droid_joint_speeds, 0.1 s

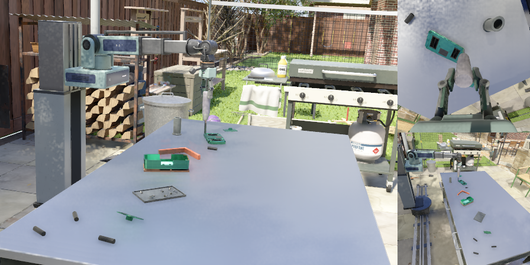R joints 16 93 109 110 0 -93 -68, 702 -185 210, 2 0 -100, -79 61 -1, 37. Torso joints 675. Base. Camera 1152 -2443 555, -20 95 -23, 97 22 5

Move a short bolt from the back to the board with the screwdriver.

[0.00, -0.01, -0.003, -0.002, 0.00, 0.02, 0.00, 1.00, -0.001, 0.000, 0.000, 0.00]
